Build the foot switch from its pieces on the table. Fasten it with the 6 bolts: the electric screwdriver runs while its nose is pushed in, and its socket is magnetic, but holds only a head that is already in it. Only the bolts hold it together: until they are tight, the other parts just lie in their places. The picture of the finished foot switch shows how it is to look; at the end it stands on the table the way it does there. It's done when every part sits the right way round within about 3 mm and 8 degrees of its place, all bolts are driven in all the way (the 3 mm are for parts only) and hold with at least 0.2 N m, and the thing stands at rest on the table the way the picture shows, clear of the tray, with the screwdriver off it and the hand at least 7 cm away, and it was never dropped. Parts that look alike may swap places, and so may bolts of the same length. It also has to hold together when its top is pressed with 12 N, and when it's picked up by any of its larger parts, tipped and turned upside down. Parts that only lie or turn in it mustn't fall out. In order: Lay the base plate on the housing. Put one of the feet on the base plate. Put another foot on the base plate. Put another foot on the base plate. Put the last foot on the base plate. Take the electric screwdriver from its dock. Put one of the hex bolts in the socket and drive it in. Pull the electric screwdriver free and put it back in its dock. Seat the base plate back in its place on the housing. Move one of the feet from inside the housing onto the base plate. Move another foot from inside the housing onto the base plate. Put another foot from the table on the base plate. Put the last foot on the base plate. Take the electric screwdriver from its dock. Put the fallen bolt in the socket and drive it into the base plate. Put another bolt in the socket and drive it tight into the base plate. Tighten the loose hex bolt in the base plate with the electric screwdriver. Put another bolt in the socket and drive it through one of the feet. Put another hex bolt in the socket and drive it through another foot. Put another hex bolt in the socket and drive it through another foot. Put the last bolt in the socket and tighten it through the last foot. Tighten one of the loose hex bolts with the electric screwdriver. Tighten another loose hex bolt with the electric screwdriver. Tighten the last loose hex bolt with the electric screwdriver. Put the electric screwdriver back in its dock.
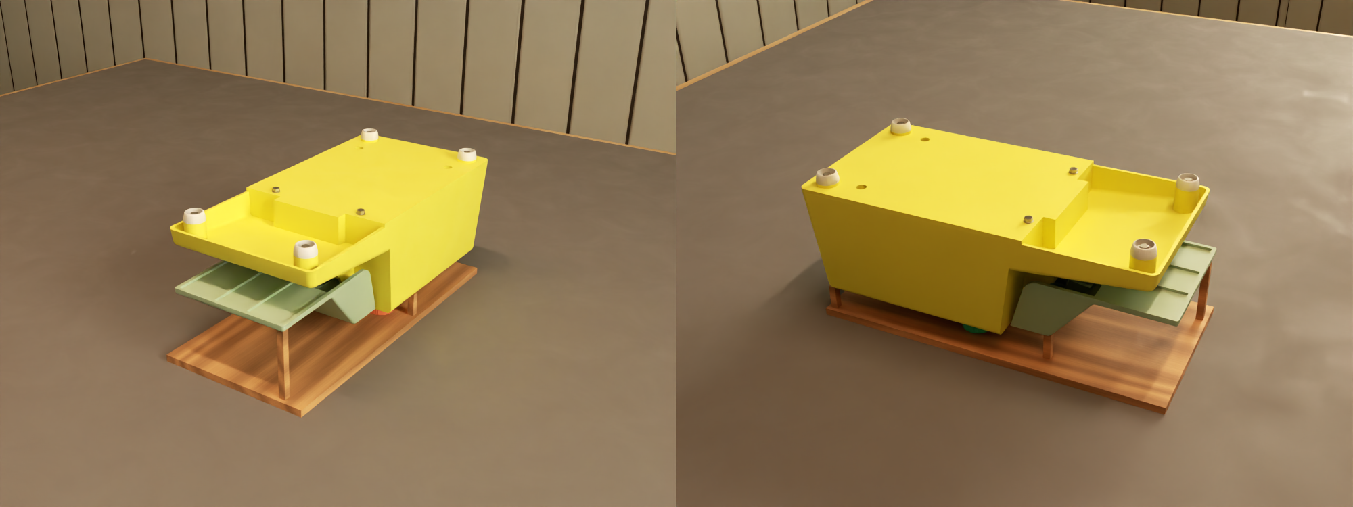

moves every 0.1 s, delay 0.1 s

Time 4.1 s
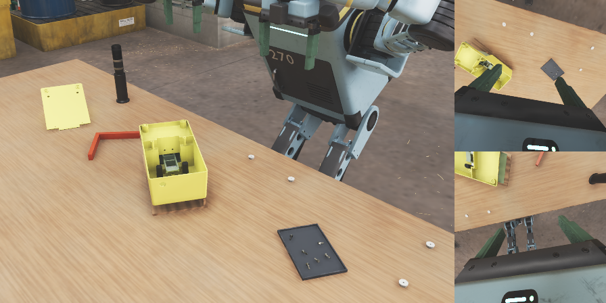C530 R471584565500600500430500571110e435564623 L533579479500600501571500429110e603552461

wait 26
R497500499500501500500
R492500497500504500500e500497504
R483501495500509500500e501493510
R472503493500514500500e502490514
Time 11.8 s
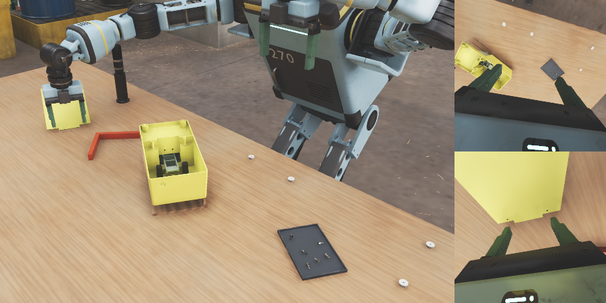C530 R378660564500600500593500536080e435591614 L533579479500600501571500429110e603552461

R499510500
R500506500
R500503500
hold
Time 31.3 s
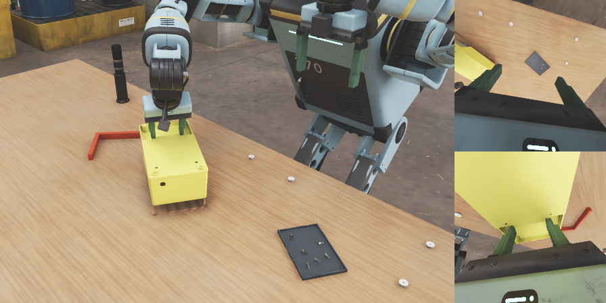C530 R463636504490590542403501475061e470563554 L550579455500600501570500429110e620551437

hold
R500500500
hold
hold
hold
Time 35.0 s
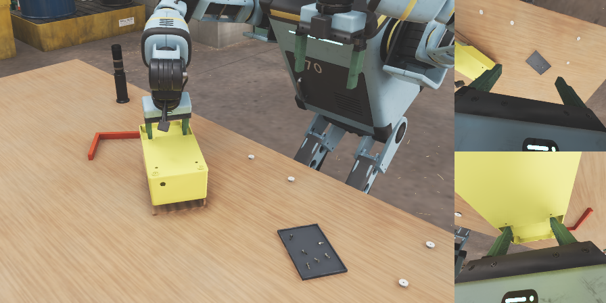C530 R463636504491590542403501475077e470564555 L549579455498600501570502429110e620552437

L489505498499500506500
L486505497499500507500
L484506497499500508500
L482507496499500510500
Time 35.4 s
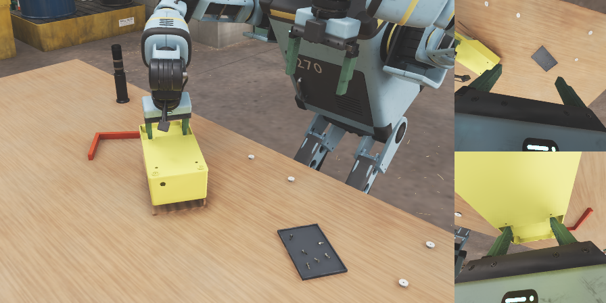C530 R463636504491590542403501475077e470564555 L543581454489599500570507429110e620553437

L480507496499500511500
L478506496499501512500
L476505496498501514500
L474505495498501515500
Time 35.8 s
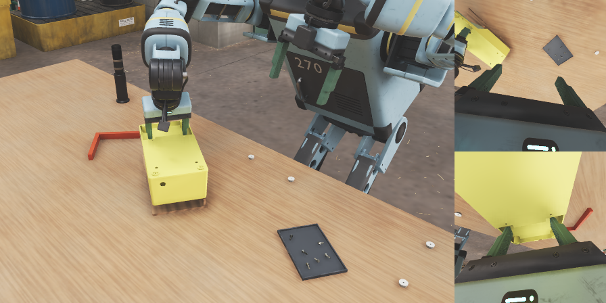C530 R463636504491590542403501475077e470564555 L534584452473596498567518428110e620557436

L472503495498502516500
L471501496497503517500e503508498
L470498497496503519500
L469494498496504520500
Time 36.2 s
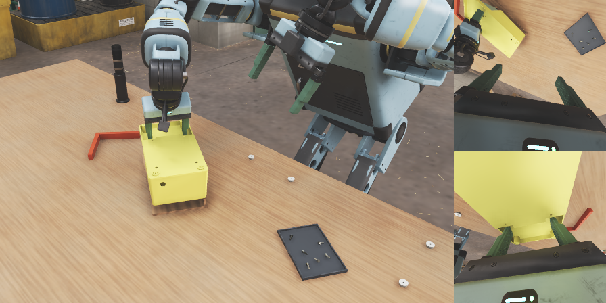C530 R463636504491590542403501475077e470564555 L522585450450587496559530425110e620561434

L468491499496505521500
L469489500495506521500e501509498
L470485503494507522500
L471480506493508523500
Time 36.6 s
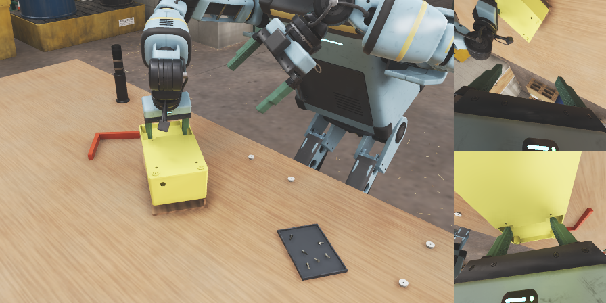C530 R463636504491590542403501475077e470563555 L508581450426567496542541419110e621565433

L474479510493509524500
L477476513493510524500e501511499
Re502499499 L482474517492512525500
L487472521492513525500e501512499
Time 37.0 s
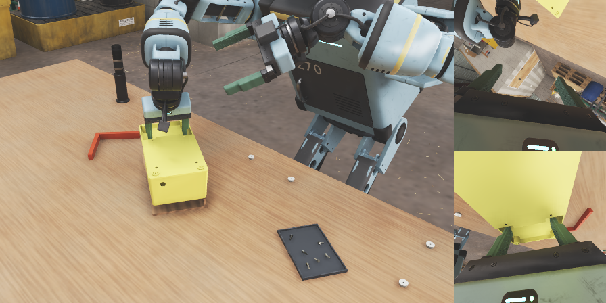C530 R463637504491590542403502475077e469564555 L497572455407537502515542410110e620570433

Re501496499 L492470525491514525500
L498473528491515524500
L504474532491516525500e500514499
R501504501501500500500 L509482534491516524500
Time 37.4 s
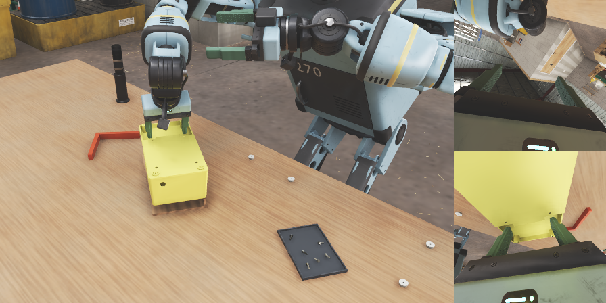C530 R463636504491590542403501475077e470562555 L495559466402503521481529406110e620574432

L516481538490518524500
L522483541488519524500
L528486546485520525500e499509501
Re499500500 L534491551480521527500
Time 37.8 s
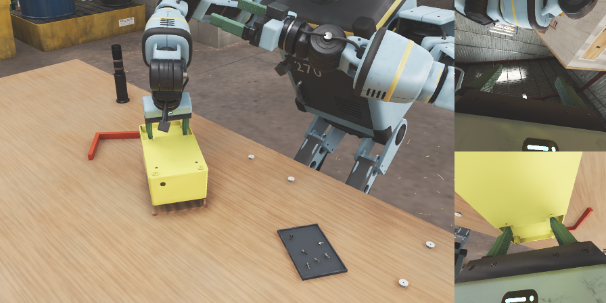C530 R463636504490590543403501475077e470563554 L503551483416475548451500413110e620580432

L538497555475521529500e493505501
L539506555471520529500e489503500
L539510553469519529500
L537519548469518529500
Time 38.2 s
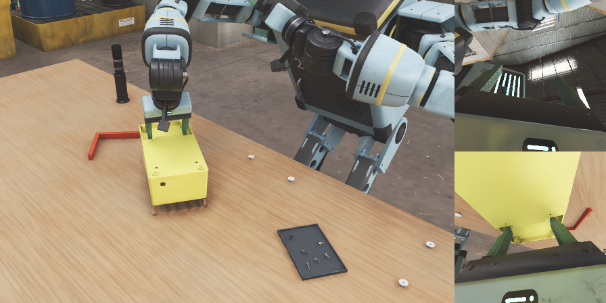C530 R463637504490590543403501475077e470563554 L519551507448471580439447441110e618582432

L536524542469518529500e486493502
R500501500 L534533535469518527500
L532538527469519525500e487493502
L529543519470519524500
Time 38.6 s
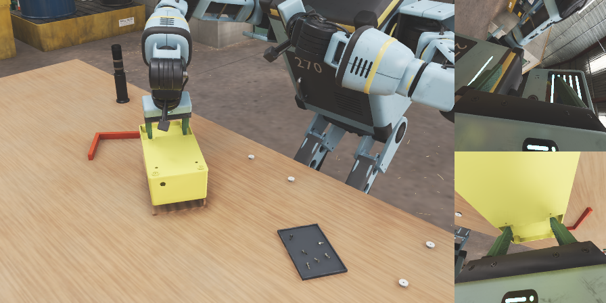C530 R463636504490590543403501475077e470562554 L535563524480498598462408490110e612580433

L525544511471519523500
L522544503472519521500e488493502
L518543497472518519500
L513542491473517517500e489493502
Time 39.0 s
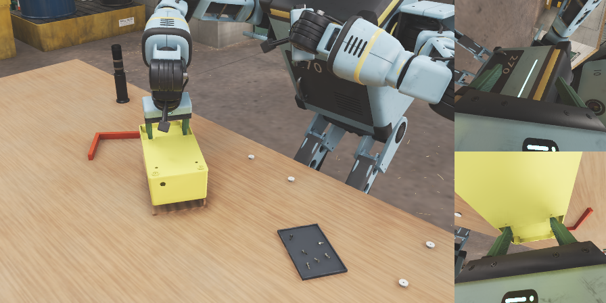C530 R463637504490590543403501475077e470563554 L545582527503537593498407537110e607577433

L510539486474517516500
L506535482474517514500e489494503
L503530479475516513500
L500528476477514511500e491494503
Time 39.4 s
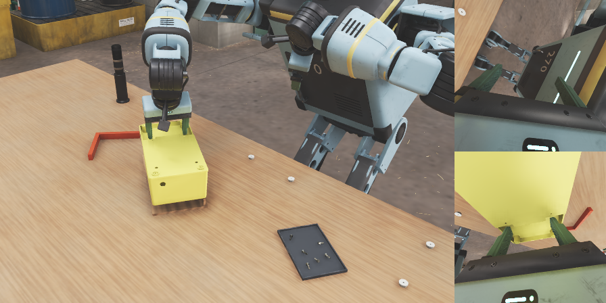C530 R463635504490590542403501475077e470563554 L549598521511571570531431565110e603574434

L499525475478513510500
L496517475479512509500e492495503
Re500499500 L495513475480511508500
L494512476482509507500
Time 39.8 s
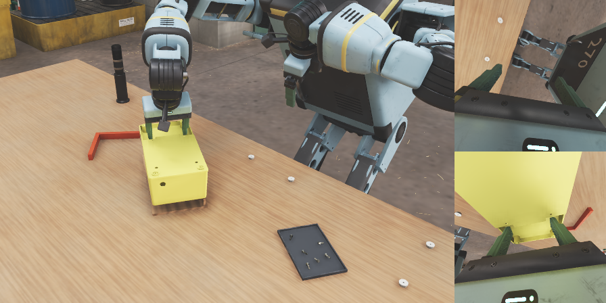C530 R463635504490590542403501475077e470562554 L548607510510590542553460575110e600572436

L495510478483508505500
L494503480485507505500
L495504482487506504500e495498502
L495503483488505504500
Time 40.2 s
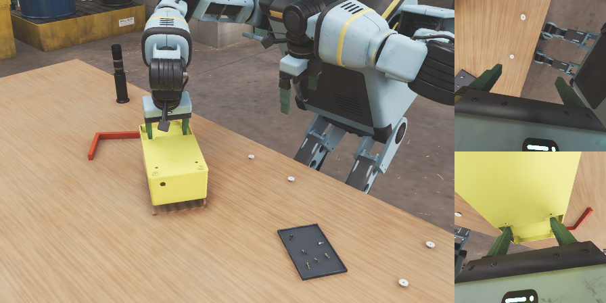C530 R463636504490590542403501475077e470563554 L546611500505598518565483574110e597569437

L495501486490504503500
L496500489492504502500
L497500491493503502500e497500501
L498500493495502502500
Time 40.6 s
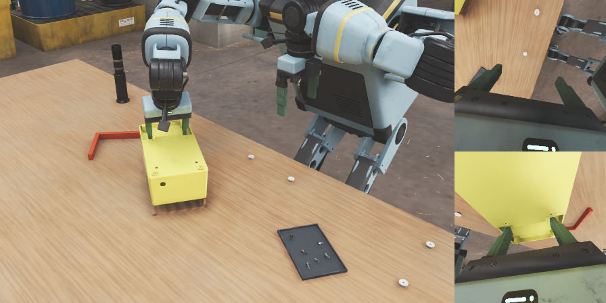C530 R463636504490590542403501475077e470563555 L544612495502600504570496571110e596568437

L499500496497501501500
L499499498
hold
hold
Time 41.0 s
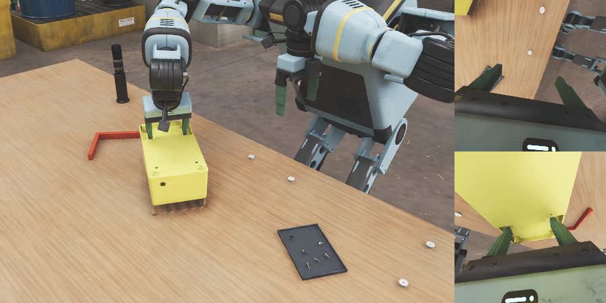C530 R463636504490590542403501475077e470564555 L543611493500600500571500571110e595568437

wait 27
R500498499 L500503500
R500495498 L500508500500500500482
R501492495499498499500 L500516500
R502489494498495497500 L500523500500500500460
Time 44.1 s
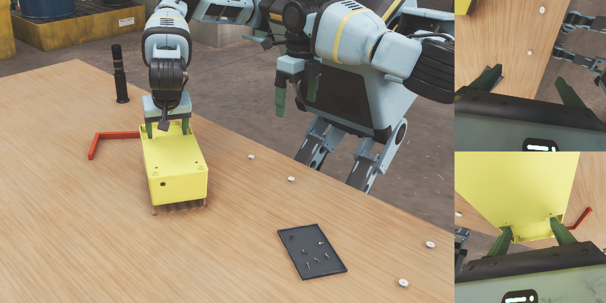C530 R463635504490590543403501475077e470563554 L543613493501600500571500571105e595569437

R503487493497490494500 L500532500500500500467
R503487493495485492500 L500539500500500500460
R503489492493480489500 L500543501500500500468
R504491493492475488500 L499544501500500500479e500523499
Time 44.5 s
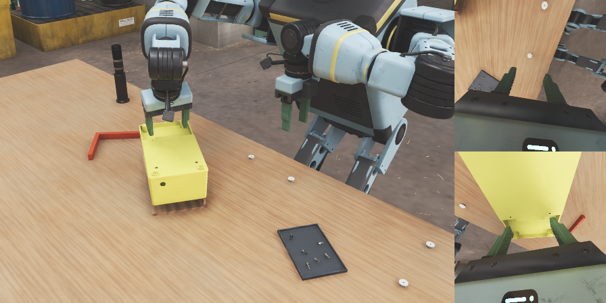C530 R464630501492593537408507462077e470561556 L543626493501600500571499571049e595577436

R504492494491472488500 L499543500
R505492494490471488500 L500541500
R505492495489471489500 L501536500
R505491495489471491500 L500528500
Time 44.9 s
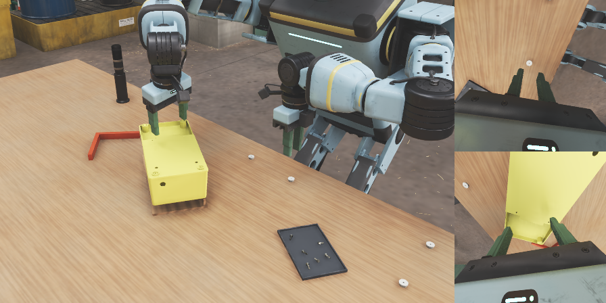C530 R466626498497598522433514427077e465560562 L543645493501600500571499571028e595588436

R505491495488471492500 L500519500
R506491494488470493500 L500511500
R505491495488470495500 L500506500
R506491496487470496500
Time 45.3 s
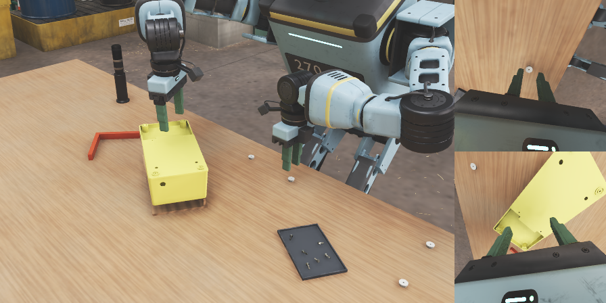C530 R469622496504600504473505404077e461561570 L543654493501600500571499570028e595593437

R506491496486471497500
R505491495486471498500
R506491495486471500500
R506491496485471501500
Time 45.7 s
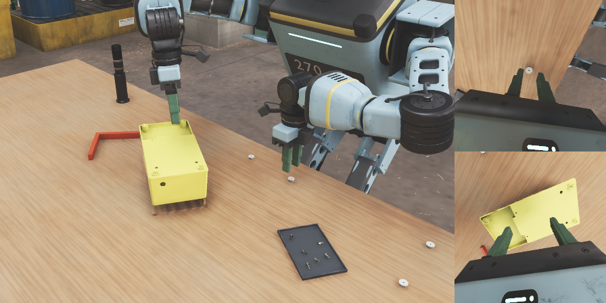C530 R471618494510599487517486403077e457564577 L543655493501600500571499571028e595594437

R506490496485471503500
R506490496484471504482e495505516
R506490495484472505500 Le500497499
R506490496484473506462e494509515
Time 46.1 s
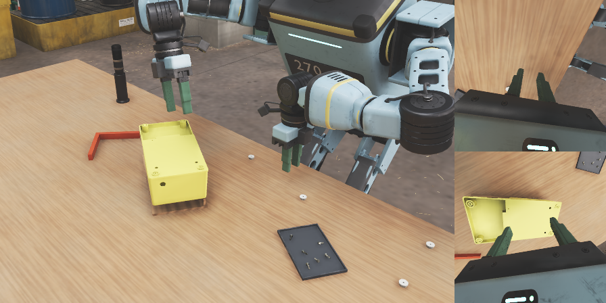C530 R474614492515594470557467425075e454566584 L543655493501600500571500571028e595594437

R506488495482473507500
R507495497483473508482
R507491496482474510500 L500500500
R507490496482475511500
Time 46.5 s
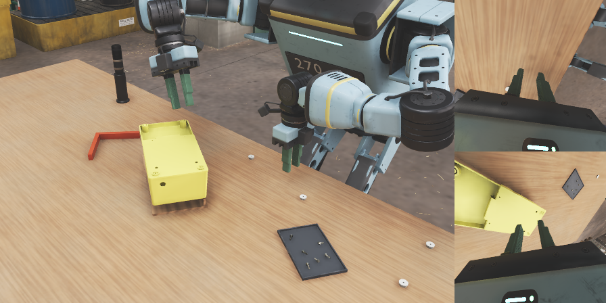C530 R477610490520587455585461464028e452571590 L543655493501600500571499570028e595592437

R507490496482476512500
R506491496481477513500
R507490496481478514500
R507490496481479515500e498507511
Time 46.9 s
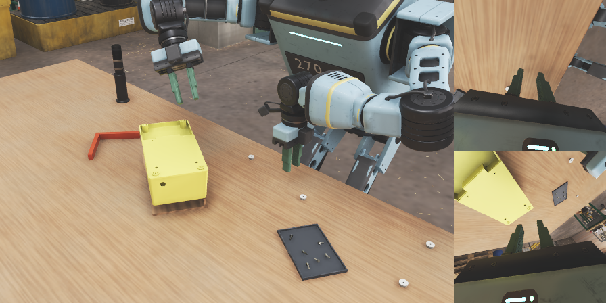C530 R480606488524576440596475507028e451575595 L543655493501600500571499571028e595592437

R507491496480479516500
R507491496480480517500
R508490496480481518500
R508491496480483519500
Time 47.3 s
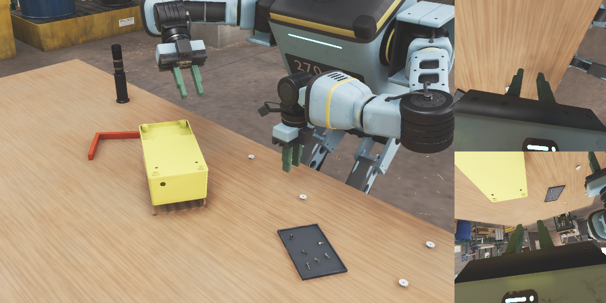C530 R483601486528564428592505540028e450579600 L543655493501600500571500571028e595593437

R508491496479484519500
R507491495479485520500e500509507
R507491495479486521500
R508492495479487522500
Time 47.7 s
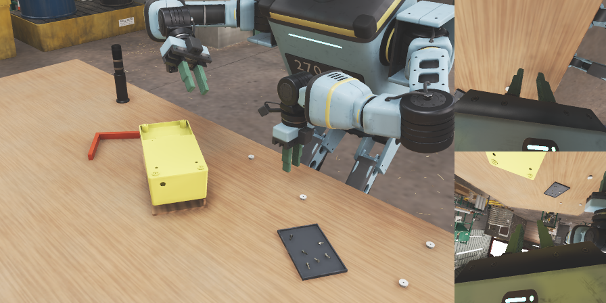C530 R486597484530549418572545553028e450584603 L543655493501600500571499571028e595593437

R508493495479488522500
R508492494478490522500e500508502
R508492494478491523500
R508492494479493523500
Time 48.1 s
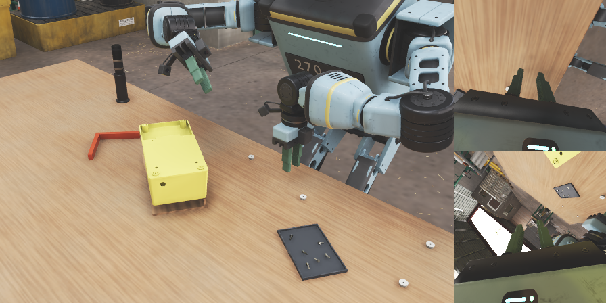C530 R489594482532532411542580543028e450588604 L543655493501600500571499571028e595593437

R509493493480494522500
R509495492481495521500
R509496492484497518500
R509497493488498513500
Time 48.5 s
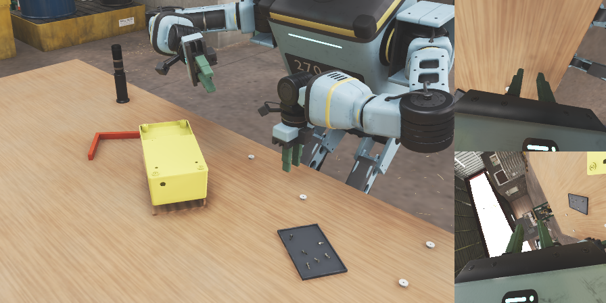C530 R493591479533515407507598518028e451592603 L543655493501600500571500571028e595593437

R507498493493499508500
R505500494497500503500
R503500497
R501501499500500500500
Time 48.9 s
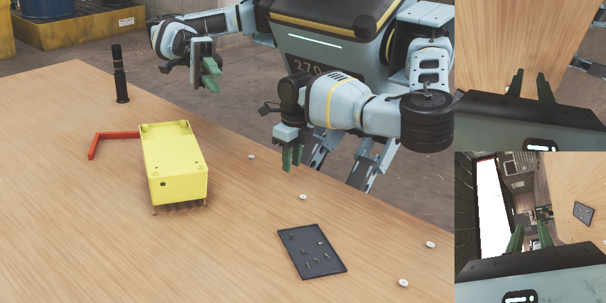C530 R496590476533508406493600506028e451597599 L543655493501600500571499571028e595593437

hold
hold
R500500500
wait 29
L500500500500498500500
